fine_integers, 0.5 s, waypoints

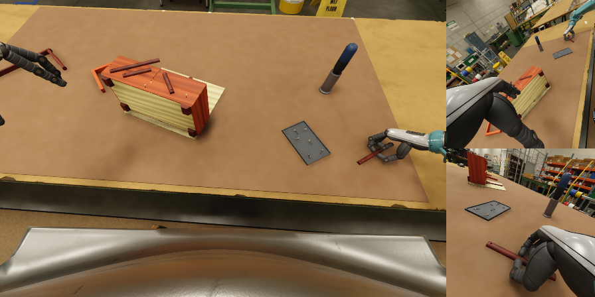R 426 -495 756, -21 37 -91, 87 49 0, 2, tips 19 33 106, 19 57 108, 7 44 65. L 369 361 1069, -9 -12 -99, -81 58 0, 96, tips 15 12 123, 21 -106 124, 4 -106 125. Base. Camera 132 2 1341, 46 1 -89, 2 -100 0
42625,-49465,75596,-13858,-23734,-3110,228,1889,3325,10642,1892,5696,10781,658,4410,6452,36927,36086,106887,13801,-26754,978,9600,1517,1196,12310,2118,-10564,12425,408,-10617,12530,0,0,0

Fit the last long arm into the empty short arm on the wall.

42349,-48564,80136,-13964,-23743,-3074,0,1864,3641,10473,1963,5238,10597,658,4509,6300,36973,36049,106880,13897,-26826,1044,9600,1517,1195,12311,2121,-10564,12425,408,-10617,12530,-1,-42,0
